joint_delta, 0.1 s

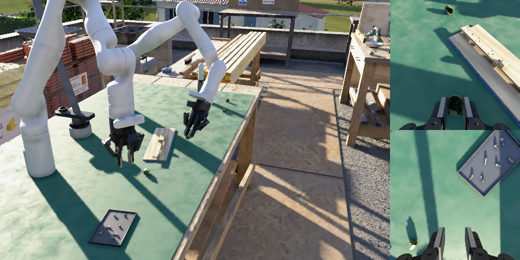R joints 26 28 48 109 -25 55 -5, 459 -390 163, 0 0 -100, -63 -77 0, 26. L joints -6 56 -23 87 -29 51 120, 521 62 66, -22 -63 -75, -94 33 0, 19. Camera 958 -1223 702, -28 86 -42, 95 31 1

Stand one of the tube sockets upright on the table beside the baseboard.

L467584457474481514568481
